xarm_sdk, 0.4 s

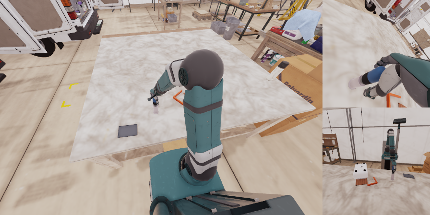R 550 114 159, -4 -6 -100, 96 28 -6, 70, tips 15 4 124, 23 89 125, 7 89 126. Base. Camera 13 161 789, 59 -10 -80, -17 -99 0
arm.set_servo_cartesian([550.0, 114.4, 159.4, -176.7, 2.9, 106.2])
arm.set_gripper_position(617)
arm.move_thumb(14.9, 4.3, 124.3)
arm.move_index(23.4, 88.6, 125.3)
arm.move_middle(6.8, 89.5, 125.5)
base.move(0.0, 0.0, 0.0)

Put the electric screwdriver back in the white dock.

arm.set_servo_cartesian([551.3, 114.6, 231.0, -176.7, 2.9, 106.2])
arm.set_gripper_position(621)
arm.move_thumb(15.0, 4.1, 124.2)
arm.move_index(23.4, 88.8, 125.3)
arm.move_middle(6.9, 89.7, 125.5)
